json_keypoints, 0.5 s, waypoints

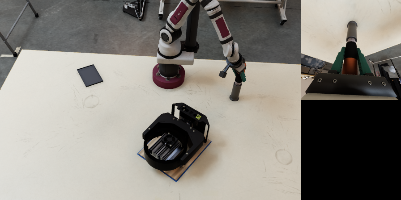R 114 341 142, -30 35 -89, -76 -65 0, 35. Camera 1338 30 1267, -68 -6 -73, -9 100 0
{"arm": {"points": [150.0, 299.2, 248.3, 134.7, 359.1, 141.8, 93.2, 323.3, 141.7]}}

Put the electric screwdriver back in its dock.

{"arm": {"points": [150.0, 299.4, 247.6, 140.0, 363.7, 141.2, 88.1, 319.1, 141.1]}}
